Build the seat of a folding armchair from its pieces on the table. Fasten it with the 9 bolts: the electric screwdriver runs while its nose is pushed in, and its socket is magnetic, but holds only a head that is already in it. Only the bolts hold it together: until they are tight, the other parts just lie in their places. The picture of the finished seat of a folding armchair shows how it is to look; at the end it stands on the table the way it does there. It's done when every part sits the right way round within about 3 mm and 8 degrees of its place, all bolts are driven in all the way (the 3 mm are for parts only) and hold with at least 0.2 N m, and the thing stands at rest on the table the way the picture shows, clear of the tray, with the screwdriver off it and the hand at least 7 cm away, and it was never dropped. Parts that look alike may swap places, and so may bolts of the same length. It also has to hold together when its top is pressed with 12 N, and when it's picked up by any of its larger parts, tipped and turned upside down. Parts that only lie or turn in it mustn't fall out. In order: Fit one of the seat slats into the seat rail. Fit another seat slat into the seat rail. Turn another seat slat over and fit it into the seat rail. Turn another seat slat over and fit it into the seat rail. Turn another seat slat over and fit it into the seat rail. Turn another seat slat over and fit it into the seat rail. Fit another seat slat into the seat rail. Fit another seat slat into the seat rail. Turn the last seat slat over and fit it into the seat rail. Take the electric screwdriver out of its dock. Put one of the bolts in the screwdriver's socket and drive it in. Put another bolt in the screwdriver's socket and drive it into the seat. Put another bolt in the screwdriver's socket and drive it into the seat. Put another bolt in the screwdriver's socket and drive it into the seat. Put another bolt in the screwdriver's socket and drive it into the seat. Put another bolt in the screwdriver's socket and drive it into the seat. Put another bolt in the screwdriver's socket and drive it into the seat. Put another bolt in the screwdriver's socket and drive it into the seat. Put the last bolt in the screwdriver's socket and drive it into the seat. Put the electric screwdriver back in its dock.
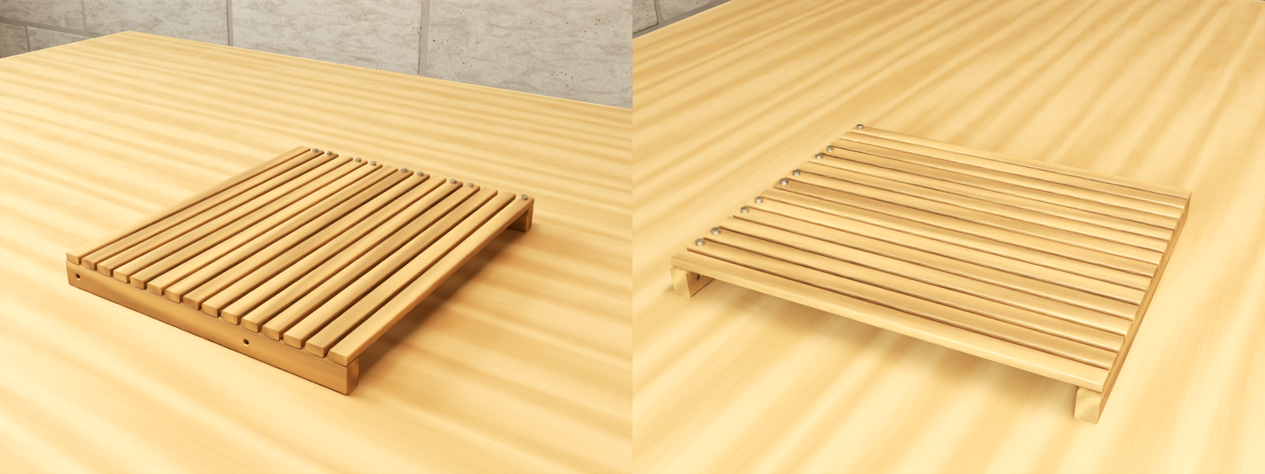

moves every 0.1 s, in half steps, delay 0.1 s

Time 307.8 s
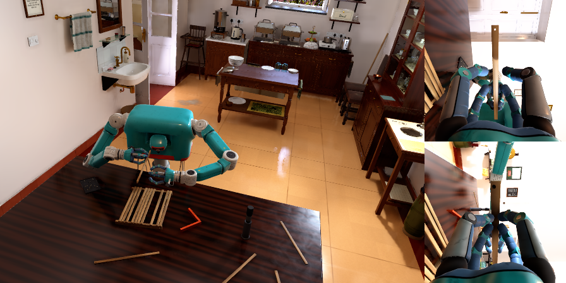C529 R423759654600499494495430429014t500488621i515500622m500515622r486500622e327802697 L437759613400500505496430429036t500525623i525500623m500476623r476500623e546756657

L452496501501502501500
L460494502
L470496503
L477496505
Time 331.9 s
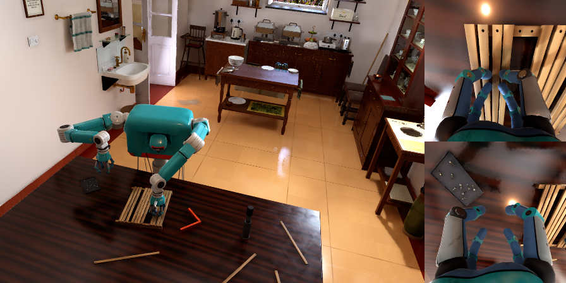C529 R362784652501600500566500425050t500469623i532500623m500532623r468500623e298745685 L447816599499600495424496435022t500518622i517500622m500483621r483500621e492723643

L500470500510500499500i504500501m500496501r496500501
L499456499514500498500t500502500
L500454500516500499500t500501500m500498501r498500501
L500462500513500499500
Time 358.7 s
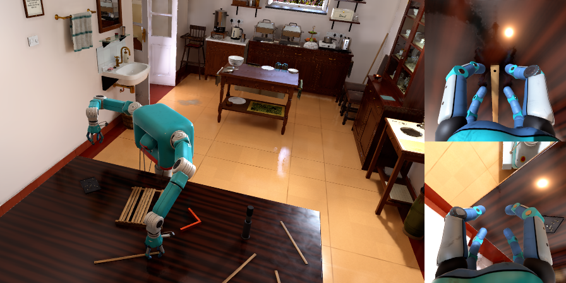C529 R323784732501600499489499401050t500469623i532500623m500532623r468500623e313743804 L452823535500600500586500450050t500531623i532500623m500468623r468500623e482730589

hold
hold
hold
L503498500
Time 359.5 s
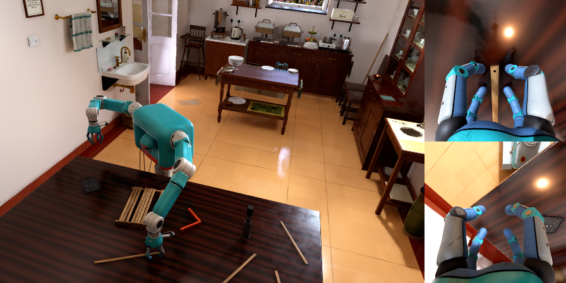C529 R323784732501600499489499401050t500469623i532500623m500532623r468500623e313743804 L453823535500600500587500450050t500531623i531500623m500468623r468500623e482731589

Lt500489500i489500500
Lt500488500i488500500m500512500r512500500
Lt500496500i493500500r507500500
Lt500496498i493500497m500508497r508500497
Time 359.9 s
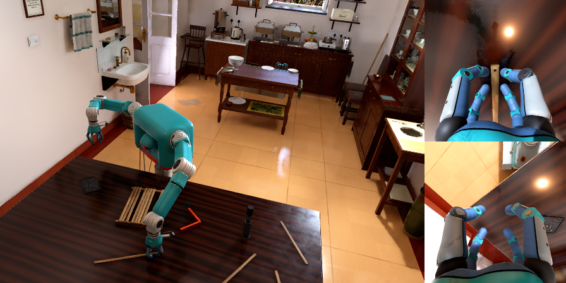C529 R323784732501600499489499401050t500469623i532500623m500532623r468500623e313743804 L452823535500600500586500450029t500520623i522500623m500477623r479500623e482731589

Lt500490495i485500493m500516493r516500493
L503502500t500484492i479500488m500522488r522500488
Li480500489
Lt500488494i480500489r519500489
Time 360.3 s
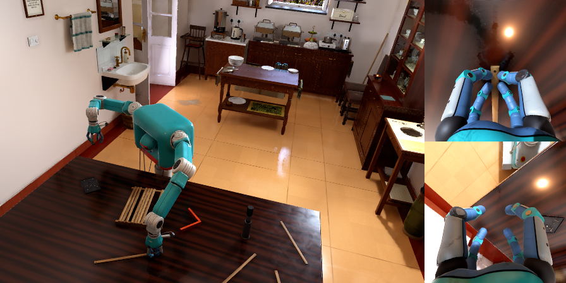C529 R323784732501600499489499401050t500469623i532500623m500532623r468500623e313743804 L452824535500600500587500450016t500514621i516500621m500484621r485500621e482731589

L501502501t500490495m500520489
Li479500488
L501504501
hold
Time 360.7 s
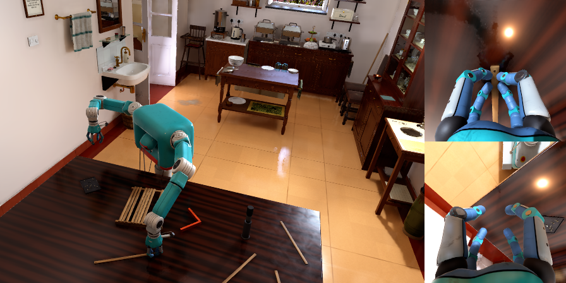C529 R323784732501600499489499401050t500469623i532500623m500532623r468500623e313743804 L452824535500600500587500450015t500513621i516500622m500484622r485500622e482731589

hold
hold
hold
L501502501
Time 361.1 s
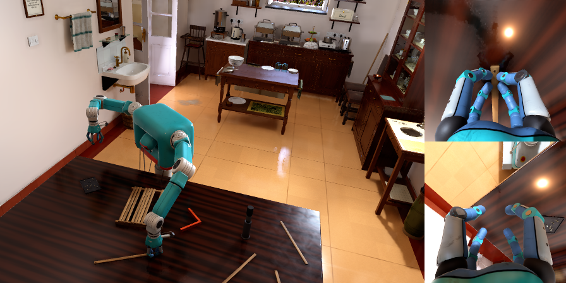C529 R323784732501600499489499401050t500469623i532500623m500532623r468500623e313743804 L452824535500600500587500450015t500513621i516500622m500485622r486500622e482731589

Li479499488
Lr520499488
Lr520499488
Li479499487r520499488
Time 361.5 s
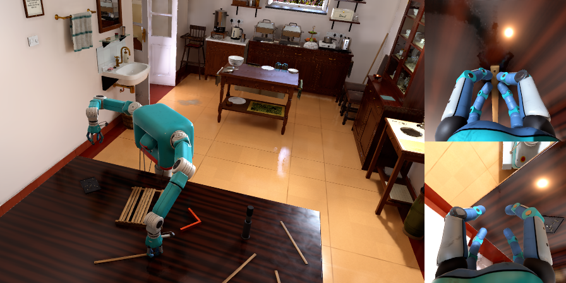C529 R323784732501600499489499401050t500469623i532500623m500532623r468500623e313743804 L452824535500600500587500450015t500513621i516500622m500485622r485500622e482731589

Li480499487r520499488
Li480499488r520499488
Lt500491495i480499488r520499488
Li480499488m501520488r520499488e534534501
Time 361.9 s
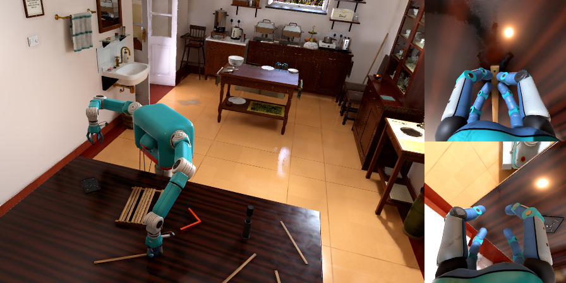C529 R323784732501600499489499401050t500469623i532500623m500532623r468500623e313743804 L452824535500600500587500450015t500513621i515500622m500485622r486500622e482731589

Re500498500 Li480499487m501520488r520499488
Lt500491496i480499488m501519489r519499489
Li480499489m501519489r519499489
Li480499488m501519489r519499488
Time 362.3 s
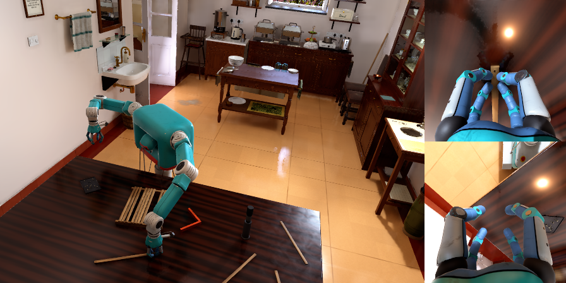C529 R323784732500600499489499401050t500469623i532500623m500532623r468500623e313742804 L453824535500600500586500450015t500513620i515500621m500485621r486500622e485734589

Li480498488m501519489r519498488
Li480498488m501519489r519498488
Li480498488m501519489r519498488
R500496497499500499500t500505500i495500500m500495500r505500500 L501492501i480498488m501519489r519498488
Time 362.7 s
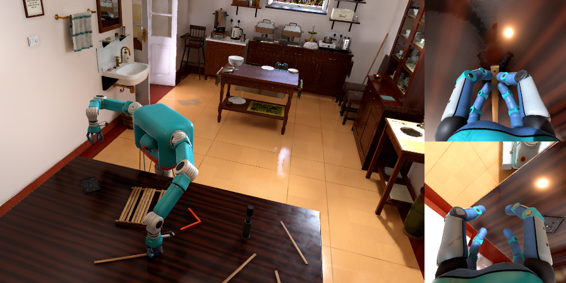C529 R323784732501600499489499401050t500469623i532500623m500532623r468500623e313743804 L453824535501600500586499450015t500513621i515500622m500485621r486500622e485734589

R502492493494500497500 L500476503i480498488m501519489r519498488
R503490489490500493500t500505500i495500500m500495500r505500500 L500460503i480498488m501519489r519498488
R503488486486500488500i496500499m500496499r504500499 L498452504500500503500t500490495i484498491m501515492r519498488
R503484480481500485500t500508498i488500496m500488496r512500496 L493454513504498504500i484498491m501515492r519498488
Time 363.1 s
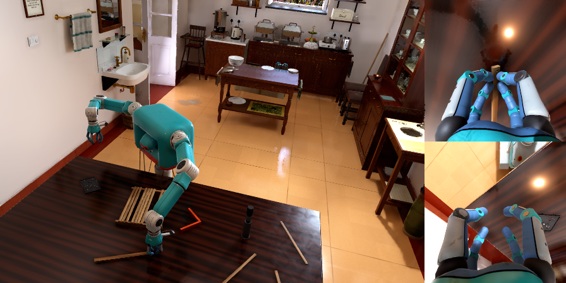C529 R323784731503600496489497401042t500473623i528500623m500528623r472500623e313743804 L452821535501600500587500450012t500513621i512500620m500487620r486500622e487732589

R503480477478500482500t500514494i480500491m500480491r520500491 L485458525508496506500i485498491m501515492r519498488
R502480476476500481500t500513494i481500492m500482492r518500492 L470462544512496510500t500490494i485498491m501515492r519498488
R504480475476500481500t500494503i508500504m500508504r492500504 L460464565517494515500i485498491r519498488
R505480473476500481500t500489505 L453462578521492516500i485498491r519498487
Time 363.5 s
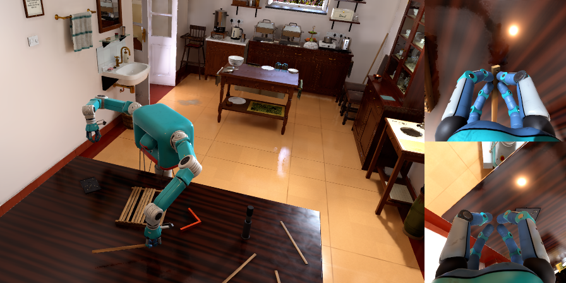C529 R324780725516597480487482402011t500486618i510500616m500510616r490500616e315744807 L449811541496600505587506452012t500513622i512500620m500487620r486500622e491727591

R505480473476500481500 L448462579524492516500i485499491r520499487
R504482475475500482500 L447462578524494516500i485499492r520499488
R502484473475500482500 L447462581524494516500i485499492m500514492r520499487
R504482475476500481500i501500500m500501500r499500500 L448464582524492516500i485499492r520499487
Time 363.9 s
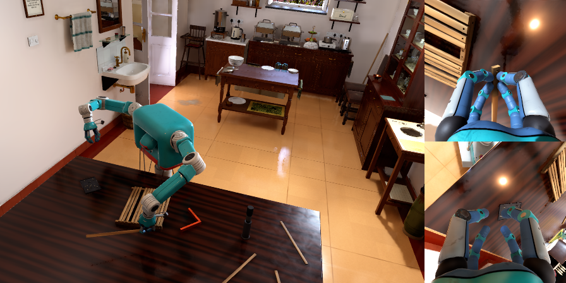C529 R325776719530588463484467407035t500476623i524500623m500524623r476500623e315747809 L437804558483596520588524459012t500513622i512500620m500487620r486500622e495723592

R505482473476500481500 L450464581524492516500i486499492m500514493r520499487
R504482472476500481500 L452464581525494515500i486499492r520499487
R505482473475500479500 L454462579526494516500i486499493r520499487
R505480473474500481500 L454464577526494516500i486499493r520499487
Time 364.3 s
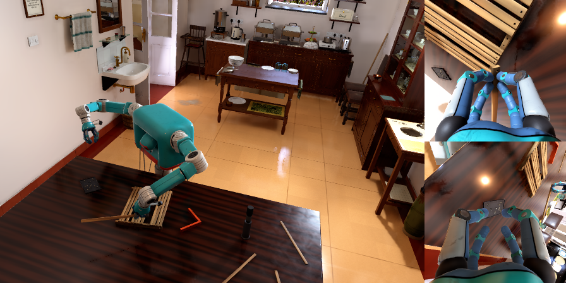C529 R326773712542575449478454414036t500475623i524500623m500524623r476500623e316752808 L426796576471589536586540470012t500513622i512500620m500487620r486500622e498721594

R505482473475500482500 L453464578525494515500i486499492r520499486
R502482473476500481500 L451466579525494515500t500489493i486499492r520499486
R502480473476500481500 L450468581525494515500i486499492m499513493r520499486
R505482473476500481500 L450468581525494515500i486499493m499513493r521499486
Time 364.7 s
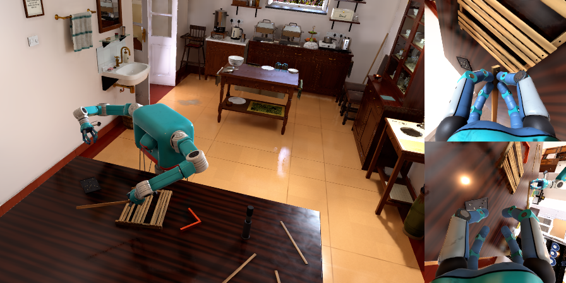C529 R326769706551558436470443424036t500475623i524500623m500525623r476500623e317760807 L415789593459577550582555483012t500513622i512500620m500488620r486500622e498721594

R504482472475500482500 L451466579525494515500i487499493m499513493r521499486
R505482473475500482500 L451466579526496513500i487499493m499513493r521499486
R506482472476500481500 L450466581525496512500i487499493m499513493e476502492
R506482472476500481500 L448466582525496512500m499513493
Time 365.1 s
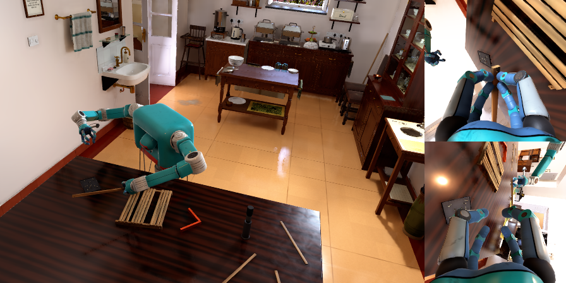C529 R327765700558538428462435435036t500475623i524500623m500525623r476500623e319769803 L403782611450561561576565497012t500513621i512500620m500488620r486500622e496723593

R506482472476500481500 L447464583526496513500i485500491m500516491r519500488
R508484471478500482500 L450466583526496513500
R511484471479500484500 L452466581526496513500
R514486468481500485500 L452464581526496513500
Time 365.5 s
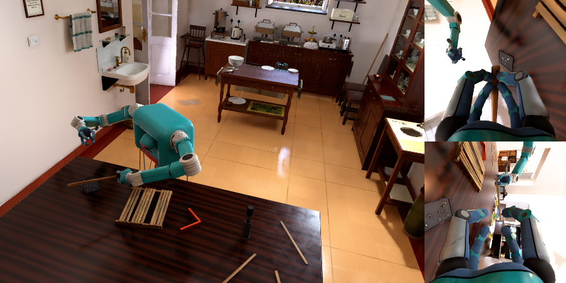C529 R328761693562516423452431446036t500475623i524500623m500525623r476500623e321778797 L391775629443544570570570513012t500513621i512500620m500488620r486500622e489725591

R519488462483500488500 L452464581526498513500
R525490460489500491500e505516468 L451464579525498512500
R529492458495500494500 L448466579525498512500
R535494459497500497500 L448468579526498513500
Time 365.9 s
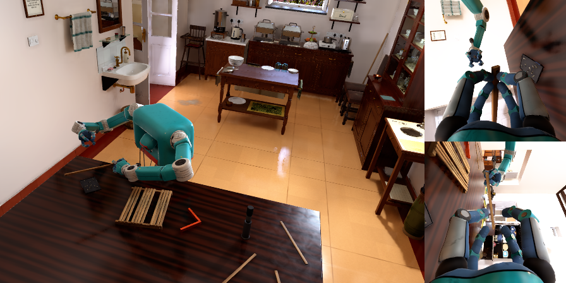C529 R332759685563501422445430455036t500475623i524500623m500525623r476500623e323785790 L380767646439524575563572528012t500513621i512500619m500488620r486500622e480732588

R539498457 L451470576525498512500
R539496457 L460472565521498510500m500515491
R534496463 L470478550515500508500
R526496472 L484486529510500505500
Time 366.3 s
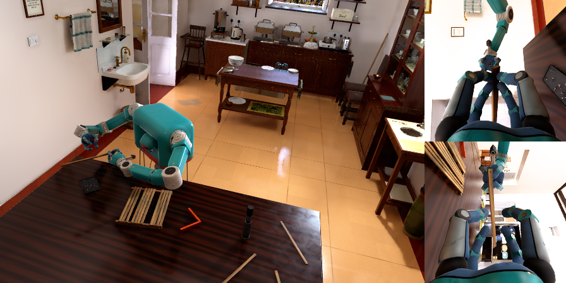C529 R340759676563499422444430455036t500475623i524500623m500525623r476500623e323786782 L369761663437505577556571542012t500513621i512500619m500488620r486500622e467746589

R519496479 L493492513
R510496488
R504496496
hold
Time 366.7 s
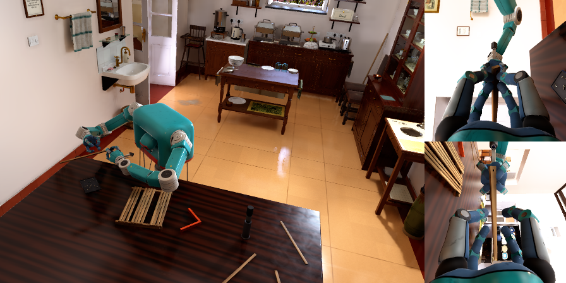C529 R344758671563500422445430455036t500475623i524500623m500525623r476500623e323786778 L367760666436500577555570545012t500513621i512500619m500488620r486500622e463750590

hold
hold
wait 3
R503496500 L504496499 B500500504
R506496495497498500500 L507496496500498500500 B500500512
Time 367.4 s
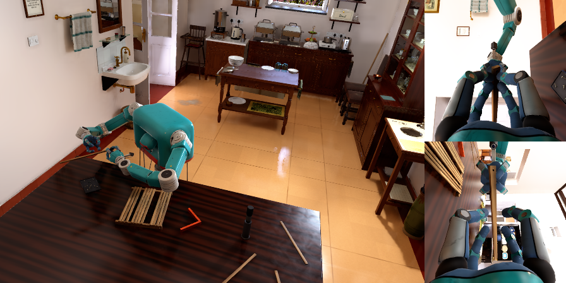C529 R344759671563500422445430455036t500475623i524500623m500525623r476500623e323786778 L367760666436500577555570545012t500513621i512500619m500488620r486500622e463750590

R512496486497494500500 L513496490500494500500 B499500522
R518496478500492500500 L519498485500492500500 B499501530
R521496475501494501500 L522496482500492503500 B499502537
R519498474500494500500 L520498481501494501500 B498503545
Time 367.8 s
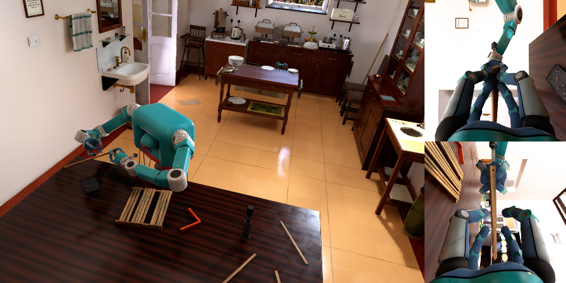C529 R349758664570499428449429451036t500475623i524500623m500525623r476500623e321786768 L372759661430500571551570550012t500513621i512500619m500488620r486500622e474750591

R519498476500494500500 L520498481500494500500 B498504552
R522496479500492500500 L523496487500494500500 B498506559
R522498479500494500500 L522498485500494500500 B498508564
R523498481500494500500 L523498487500494500500 B498510570
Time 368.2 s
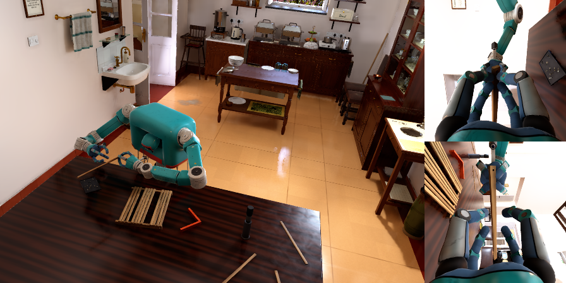C529 R366758646584499446461430441036t500475623i524500623m500525623r476500623e317786745 L389760649416500554538570560012t500513621i511500619m500488620r486500622e500751601

R523496484 L523498487500494500500 B497512572
R520496486500496500500 L519496491 B496514573
R519496491 L517496495500498500500 B495517576
R520498492500498500500 L519496493500498500500 B494520579
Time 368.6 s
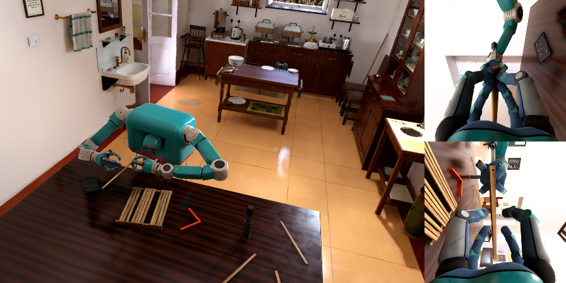C529 R389758631595499469477429433036t500475623i525500623m500525623r476500623e317786715 L411760639405500531522570568011t500513621i511500619m500488620r486500622e530750621

R521498494500498500500 L521496496500498500500 B494523581
R517496495 L518498496 B494526580
R516496499 L514498498 B494529578
R510498499 L511498497 B494532574
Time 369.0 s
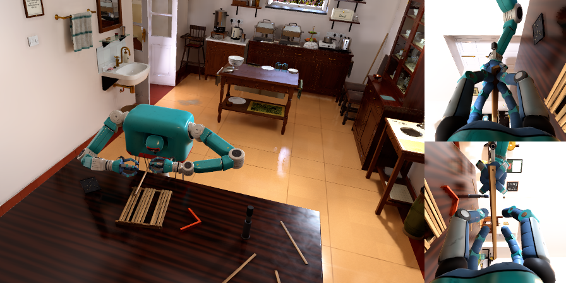C529 R417758622600499494495430429036t500475623i524500623m500525623r476500623e325786684 L436760636400500505504570571011t500513622i511500619m500488620r486500622e555749652

R506498500500502500500 L507496502 B495535576
R511496500e500494494 L511496500 B497537577
R511498500 L510498499 B498540570
R500496503500502500500 L501496499500502500500 B500542564
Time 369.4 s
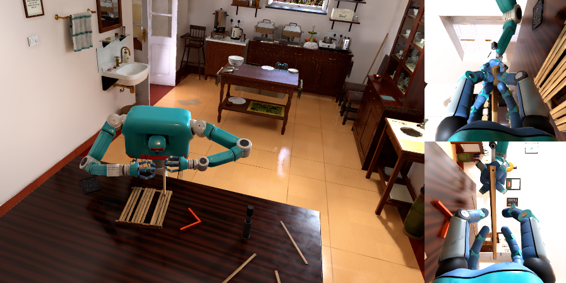C529 R440758622599499515510430430036t500475623i525500623m500525623r476500623e336785662 L456760640401500484489570570011t500513622i511500619m500488620r486500622e568748682

R494496503500504500500 L496494501499504501500 B502544565
R500496500 L501498499499504501500 B504546556
R487500498500506500500 L493500493500506500500 B505548534
R461498493500512500500 L468496486501512499500 B505550515
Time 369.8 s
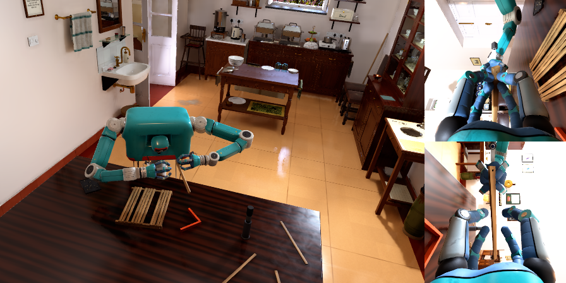C529 R459758626595499531522430432036t500475623i524500623m500525623r476500623e350785643 L471760645405499468477570567011t500513622i511500619m500488619r486500622e574748711

R449496493500514500500 L459494486499514499500 B504551511
R469494499500510500500 L478496494499510499500 B503551512
R487496501 L493498498 B502552509
R491496503499502499500 L493496498500502500500
